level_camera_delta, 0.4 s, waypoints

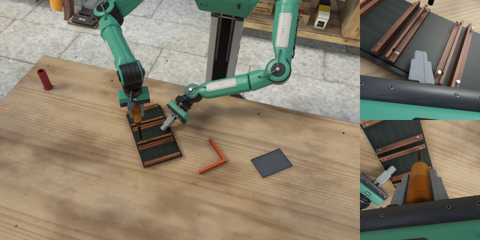R -167 912 785, 0 100 -1, -97 0 -22, 33. L -69 1092 856, -66 51 -55, -64 0 76, 0. Base. Camera 1122, 0 77 64, 100 0 0

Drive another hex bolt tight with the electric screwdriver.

R500501500500500500490 L502511500502500498503 B500500500
